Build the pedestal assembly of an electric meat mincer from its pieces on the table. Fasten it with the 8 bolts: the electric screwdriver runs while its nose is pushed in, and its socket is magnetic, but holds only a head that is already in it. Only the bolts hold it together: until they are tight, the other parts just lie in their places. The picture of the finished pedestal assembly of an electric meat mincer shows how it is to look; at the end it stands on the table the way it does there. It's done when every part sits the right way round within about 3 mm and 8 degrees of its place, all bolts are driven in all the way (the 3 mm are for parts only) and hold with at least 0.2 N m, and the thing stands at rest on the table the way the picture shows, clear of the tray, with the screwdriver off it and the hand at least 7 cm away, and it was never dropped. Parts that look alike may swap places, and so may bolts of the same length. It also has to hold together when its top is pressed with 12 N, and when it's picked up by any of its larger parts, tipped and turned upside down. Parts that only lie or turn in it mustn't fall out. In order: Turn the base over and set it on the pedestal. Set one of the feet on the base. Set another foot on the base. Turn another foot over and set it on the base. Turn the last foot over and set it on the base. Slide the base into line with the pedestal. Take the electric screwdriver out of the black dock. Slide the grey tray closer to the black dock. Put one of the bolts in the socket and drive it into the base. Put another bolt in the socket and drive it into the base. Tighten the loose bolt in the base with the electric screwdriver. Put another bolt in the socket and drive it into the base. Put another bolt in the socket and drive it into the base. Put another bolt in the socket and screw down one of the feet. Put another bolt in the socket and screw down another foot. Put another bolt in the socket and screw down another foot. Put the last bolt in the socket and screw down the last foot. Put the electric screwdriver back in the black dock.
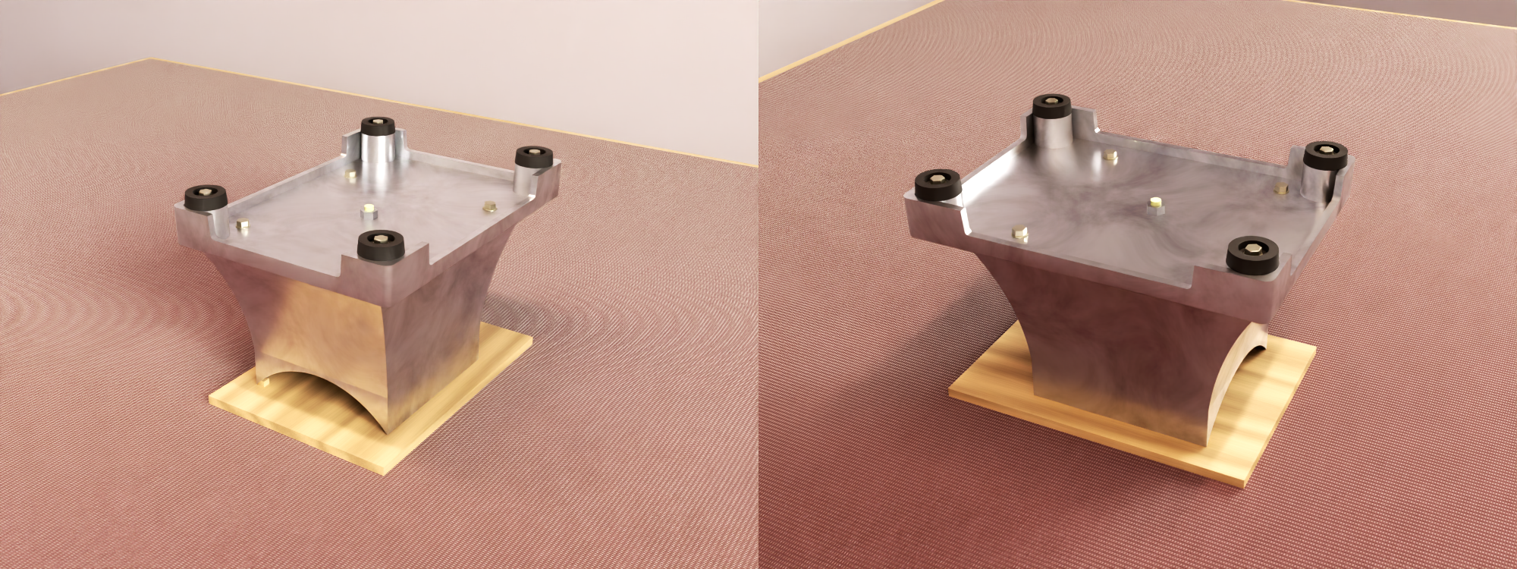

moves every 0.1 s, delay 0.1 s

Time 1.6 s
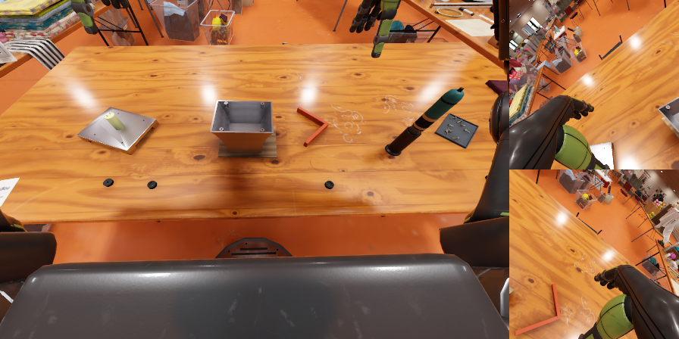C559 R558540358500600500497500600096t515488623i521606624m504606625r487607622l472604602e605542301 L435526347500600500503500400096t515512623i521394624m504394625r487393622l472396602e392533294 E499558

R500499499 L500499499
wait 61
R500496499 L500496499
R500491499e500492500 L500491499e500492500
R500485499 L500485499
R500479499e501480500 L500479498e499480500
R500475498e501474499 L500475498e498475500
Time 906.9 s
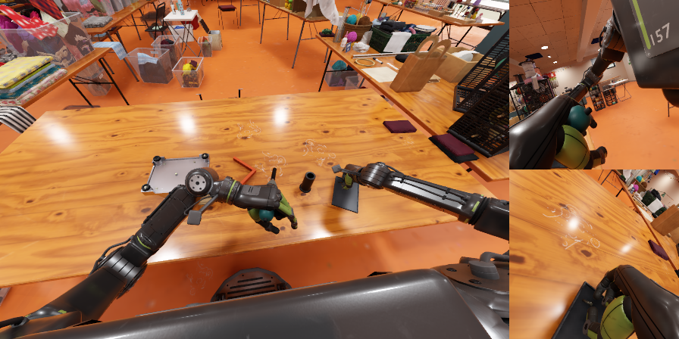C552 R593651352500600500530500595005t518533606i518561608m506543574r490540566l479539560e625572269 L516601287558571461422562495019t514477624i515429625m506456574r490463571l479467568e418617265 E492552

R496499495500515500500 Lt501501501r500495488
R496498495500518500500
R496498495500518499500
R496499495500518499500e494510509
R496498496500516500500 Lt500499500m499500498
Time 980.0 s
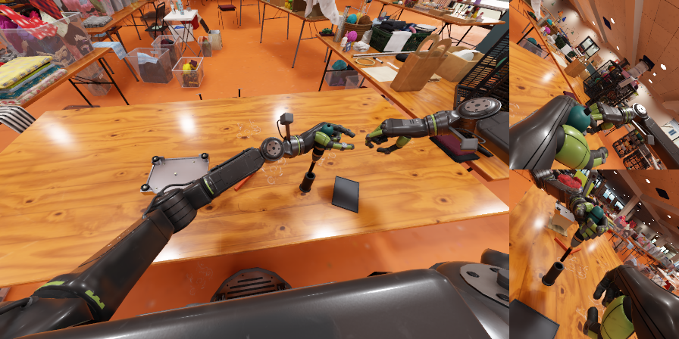C552 R597602353475596509410474536005t517533606i518562608m506544574r490540566l479539560e627559268 L565581341593499463463502407020t516478624i515429625m506456575r491463571l479467568e449596294 E492552

hold
hold
Lt499500500m500500498
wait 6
Ll499492484
Lm500499498
hold
Lt500500501
hold
Lt501500500l500492484
Lr499495489
hold
Lm501500498
hold
Lt500499500
hold
hold
Lm500500499
Lt499499500
Lm499500499
hold
hold
Lm500500498
hold
hold
Lr500495489
hold
Lt500500499
hold
hold
hold
hold
hold
Lt501500501
hold
hold
hold
hold
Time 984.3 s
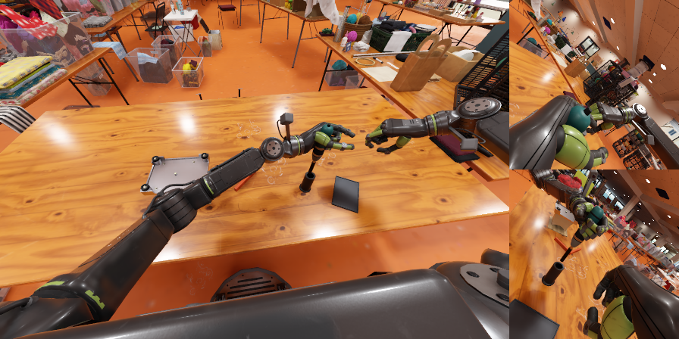C552 R597602353475596509410474536005t517533606i518562608m506544574r490540566l479539560e627559268 L565581341593499463463502407020t515478625i515429625m506456574r491463571l478467568e449596294 E492552

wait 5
Lt499500500
hold
hold
hold
L500499498
L502500498m501500498e504496502
L504501498
L504501499r499495489e505496502
L502503499t500499499
L500504500e503498501
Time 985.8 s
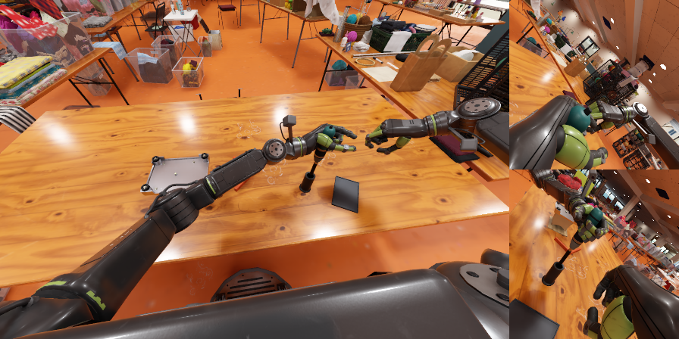C552 R597602352475596509410474536005t517533606i518562608m506544574r490540566l479539560e627559268 L567582341593499463463502407020t515478625i515429625m507456574r490463571l478467568e450596294 E492552

L499504499m500499498
L499504499
L499504499m499500498e502499501
L499504499t501500500m499500498
L499503499t501501501e501497502
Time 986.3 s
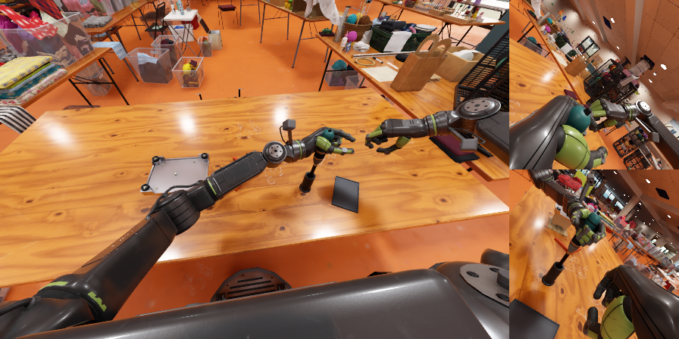C552 R597602352475596509410474536005t517533606i518562608m506544574r490540566l479539560e627559268 L567585341593499463463502407019t515477624i515429625m506456574r490463571l478467568e451596294 E492552

L500503498
L499503499e502498501
L499504499
L499504499e502499501
L500504499t500499500
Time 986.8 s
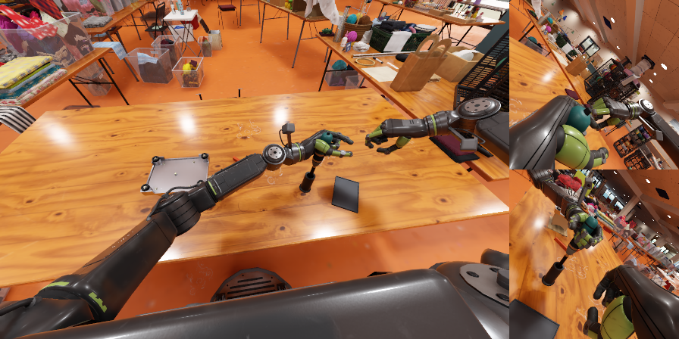C552 R597602353475596509410474536005t517533606i518562608m506544574r490540566l479539560e627559268 L567588341593499463463502407021t515478625i515429625m506456574r490463571l478467568e451597293 E492552

L499505499e503499501
L499505498r500495489
L499504499t499499500
L500503499e503498501
L500503499
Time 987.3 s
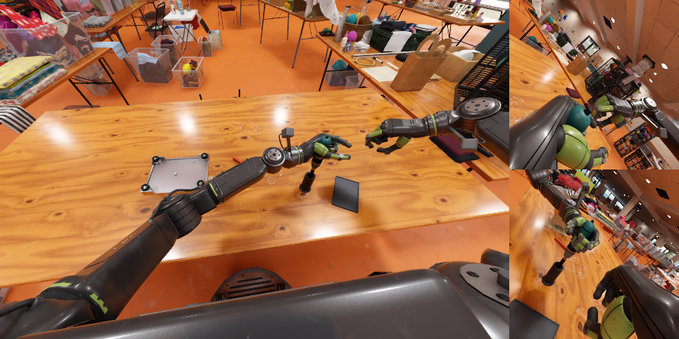C552 R597602353475596509410474536005t517533606i518562608m506544574r490540566l479539560e627559268 L567591341593499463463502407020t515478625i515429625m506456574r491463571l478467568e451598292 E492552

L499504499m501500498
L500505498e503499501
L500505499
L498504499
L498504499e501498501
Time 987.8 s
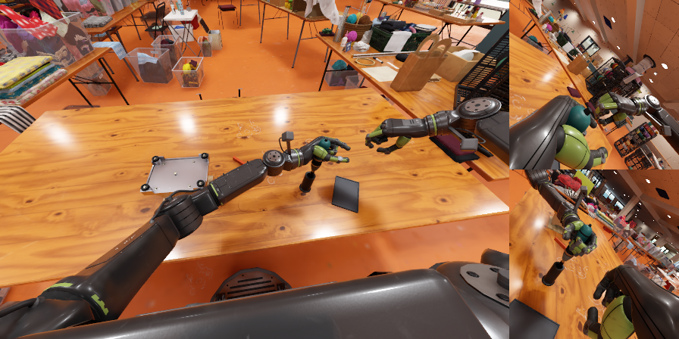C552 R597602353475596509410474536005t517533606i518562608m506544574r490540566l479539560e627559268 L567595341593499463463502407020t515478625i515429625m507456574r491463571l478467568e452599292 E492552

L498503499m500500499
L499503499m499500499
L499504498e502499500
L499504498
L499504499e502498501
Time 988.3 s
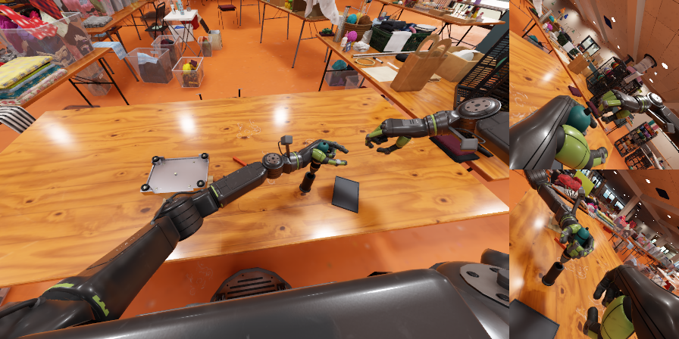C552 R597602353475596509410474536005t517533606i518562608m506544574r490540566l479539560e627559268 L567597341593499463463502407020t515478625i515429625m506456575r491463571l478467568e452600291 E492552

L499504499
L499504498m500500498
L499504498t501499499e503499501
L500504499
L499504500
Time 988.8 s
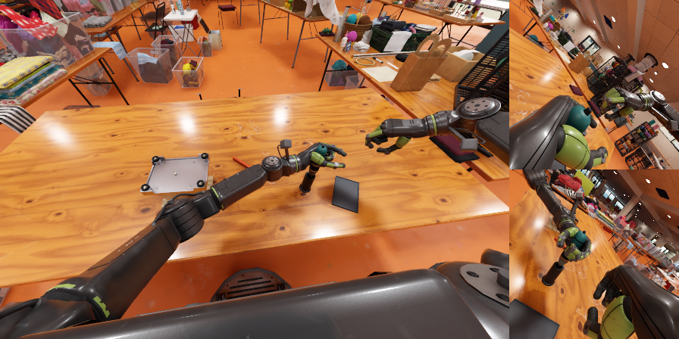C552 R597602353475596509410474536005t517533606i518562608m506544574r490540566l479539560e627559268 L567601341593499463463502407019t515477624i515429625m506456574r491463571l478467568e453600290 E492552

L499504499
L500504499t500501500
L500503499
L500503498t500501501
L499502498m501500498
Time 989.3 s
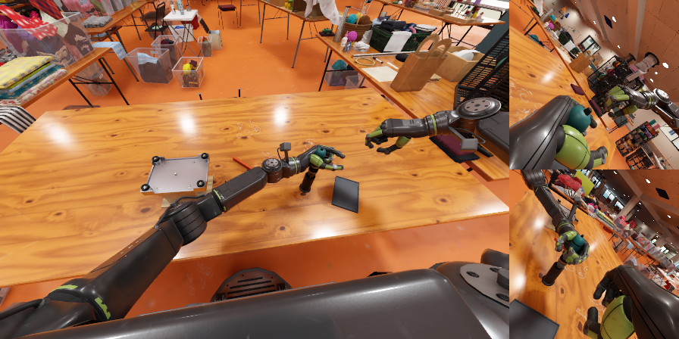C552 R597602353475596509410474536005t517533606i518562608m506544574r490540566l479539560e627559268 L567604341593499463463502407020t515477624i515429625m506456574r491463571l478467568e454602289 E492552

L499501498
L499501498
hold
L499500499m500500498
hold
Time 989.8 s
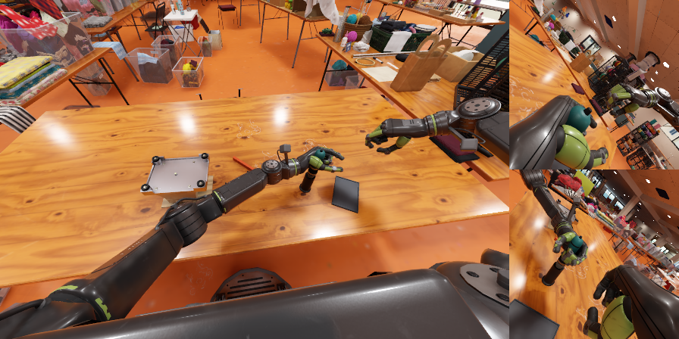C552 R597602353475596509410474536005t517533606i518562608m506544574r490540566l479539560e627559268 L567605341593500463463502407021t515478625i515429625m507456574r491463571l478467568e455602288 E492552

L499500499m499500498
Lt499499500r499495489e501497502
L499500499
hold
L500500499
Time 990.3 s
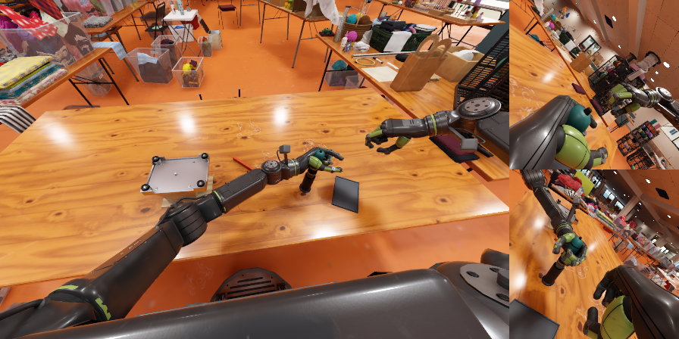C552 R597602353475596509410474536005t517533606i518562608m506544574r490540566l479539560e627559268 L567606341593500463463502407020t514478625i515429625m506457574r490463571l478467568e455602289 E492552

L500500499
L499499499
hold
Lt500499499
Lt501499499l500492485
Lm501499498
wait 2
Lt500500501
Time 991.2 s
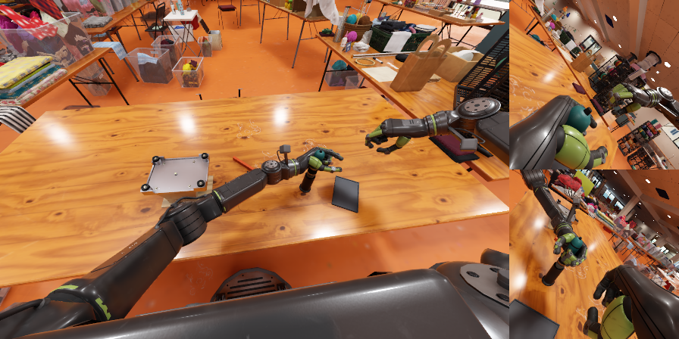C552 R597602353475596509410474536005t517533606i518562608m506544574r490540566l479539560e627559269 L567606341593500463463502407019t515477624i515429625m507456574r490463571l479466568e455602289 E492552

Lt500501501
hold
Lt500501500i500498500m499500500r500499498l500495492
Lt500508501i501491502m499500511r500499503l500496493
Lt500520501i502480502m498491531r499495522l501499505
Lt500527500i502474499m498463546r497468545l499486529
Lt500524498i503480498m497441536r497445545l495454538
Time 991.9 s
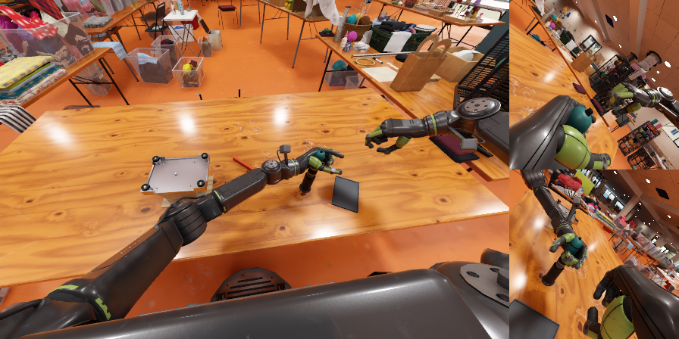C552 R597602353475596509410474536005t517533606i518562608m506544574r490540566l479539560e627559269 L567607341593500463463502407044t515492626i516413627m505452599r490461588l478466574e455602289 E492552

Lt500515497i505486497m500450516r499439523l493435523
Lm501474502r500462503l494452504
Li502497499m501491499r500483497l499475493
Ll500491496
hold
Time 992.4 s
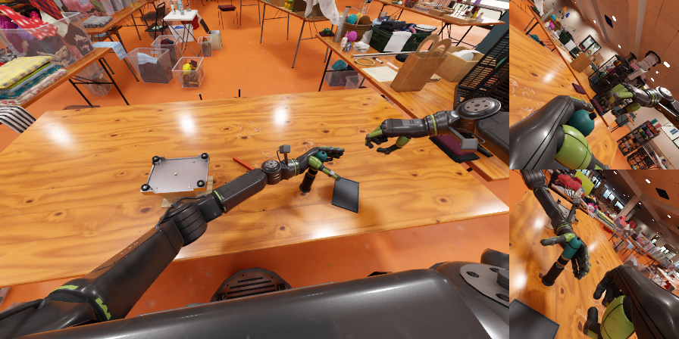C552 R597602353475596509410474536005t517533606i518562608m506544574r490540566l479539560e627559269 L567606341593500463463502407096t515512623i521394624m504395625r487395622l471400605e455602289 E492552

hold
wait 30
L496498500
L491498502
L486497505
L483495506
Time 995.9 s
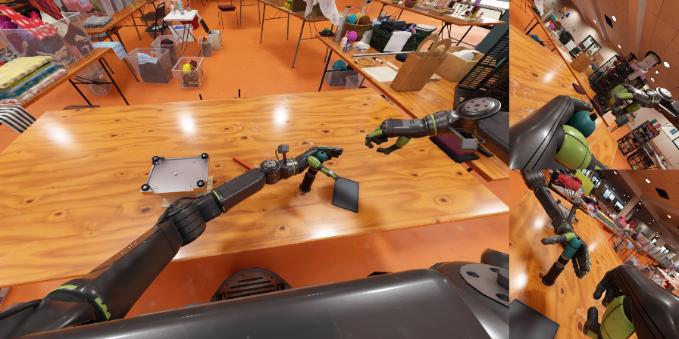C552 R597602353475596509410474536005t517533606i518562608m506544574r490540566l479539560e627559269 L566606342593500463463502407096t515512623i521394624m504394625r487393621l472397603e453602289 E492552

L479489507
L476481508
L478471508
L485462505
L490456503
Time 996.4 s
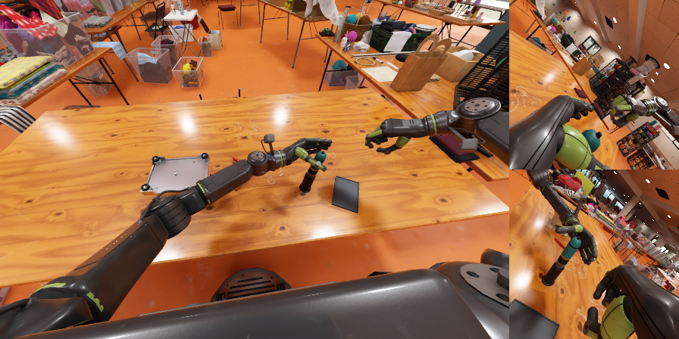C552 R597602353475596509410474536005t517533606i518562608m506544574r490540566l479539560e627559268 L555599346593500463463502407096t515512623i521394624m504394625r487393621l472397603e443598293 E492552

L493455501
L494458500
L495465499
L496475499
L497483498
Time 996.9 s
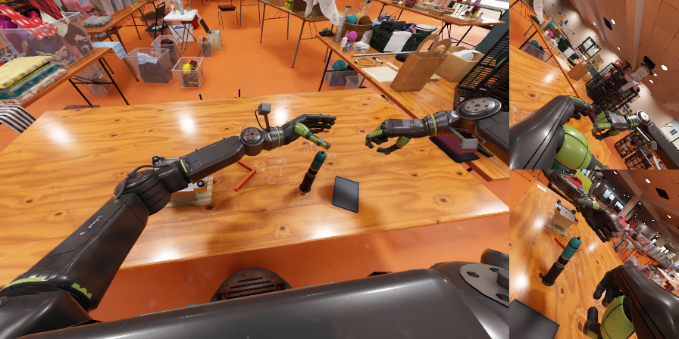C552 R597602353475596509410474536005t517533606i518562608m506544574r490540566l479539560e627559268 L552579348593500463463502407096t515512623i521394624m504394625r487393621l472397603e434584301 E492552

L498490499
hold
hold
hold
hold
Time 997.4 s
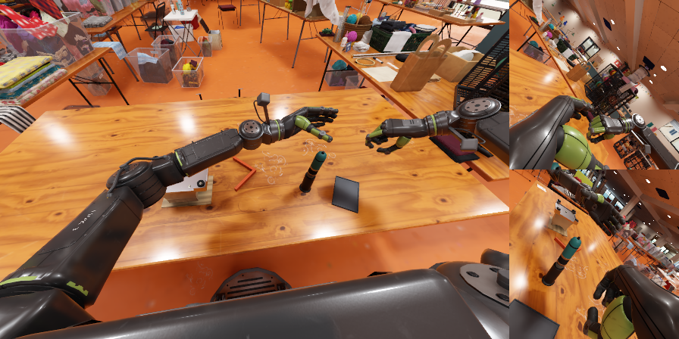C552 R597602353475596509410474536005t517533606i518562608m506544574r490540566l479539560e627559268 L551573348593500463463502407096t515512623i521394624m504394625r487393621l472397603e433580302 E492552

hold
hold
hold
hold
hold
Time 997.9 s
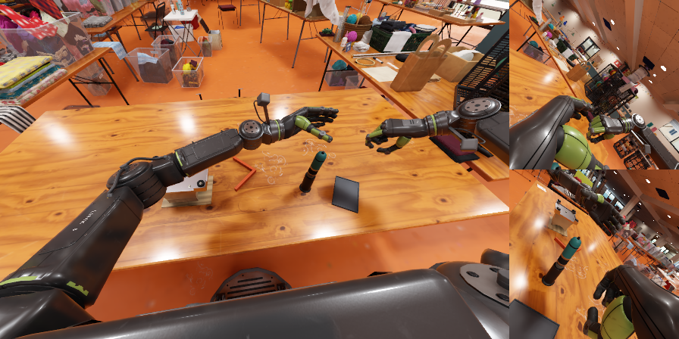C552 R597602353475596509410474536005t517533606i518562608m506544574r490540566l479539560e627559268 L551573348593500463463502407096t515512623i521394624m504394625r487393621l472397603e433580302 E492552

done
